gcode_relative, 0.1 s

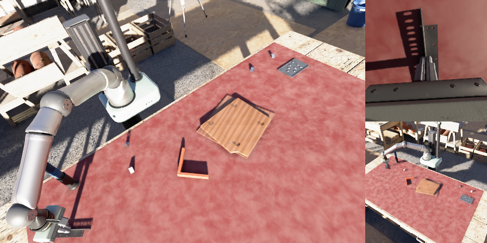R 541 -479 16, 1 0 -100, 81 -58 1, 0. Base. Camera 1002 -105 808, -57 27 -77, 58 80 -15

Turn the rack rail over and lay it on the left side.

G91 G1 X0.3 Y0.4 Z5.5 A0.0 B0.0 C0.0 S0.0
